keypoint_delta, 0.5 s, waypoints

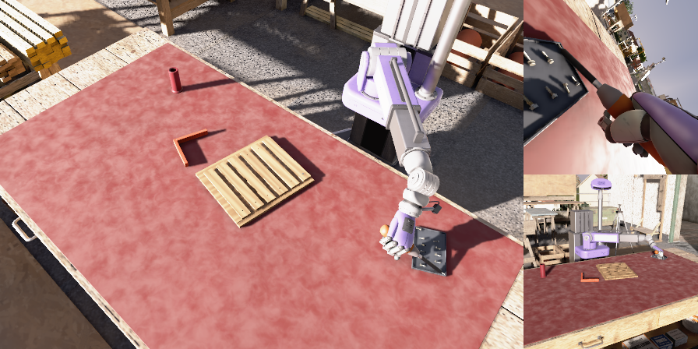R 366 1073 579, -41 91 -6, -15 -13 -98, 0, tips 37 65 102, 19 31 73, 5 29 74, -8 26 69, -20 27 70. Base. Camera 1092, 0 77 63, 100 0 0

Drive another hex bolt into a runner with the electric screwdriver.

R506503507486492470488487470t498507496i501499487m500500499r500503482l503500480 B500500500
